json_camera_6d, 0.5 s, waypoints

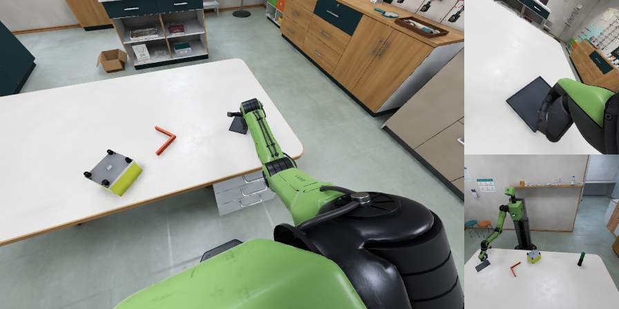R 61 -143 868, -2 60 80, 7 -79 60, 0, tips 18 40 106, 19 54 107, 6 43 69, -10 41 61. Base. Head -22 56. Camera 1435, 0 -56 -83
{"arm": {"position": [0.061, -0.143, 0.868], "rotation": [-0.997, -0.067, 0.031, 0.072, -0.794, 0.603], "gripper": 0.000, "thumb": [0.018, 0.040, 0.106], "index": [0.019, 0.054, 0.107], "middle": [0.006, 0.043, 0.069], "ring": [-0.010, 0.041, 0.061]}, "base": [0.000, 0.000, 0.000], "head": [-0.385, 0.977]}

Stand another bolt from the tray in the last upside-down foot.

{"arm": {"position": [-0.066, -0.216, 0.777], "rotation": [-0.875, 0.449, -0.182, -0.449, -0.610, 0.653], "gripper": 0.000, "thumb": [0.018, 0.042, 0.105], "index": [0.020, 0.052, 0.106], "middle": [0.006, 0.043, 0.069], "ring": [-0.010, 0.041, 0.061]}, "base": [0.000, 0.000, 0.000], "head": [-0.385, 0.975]}
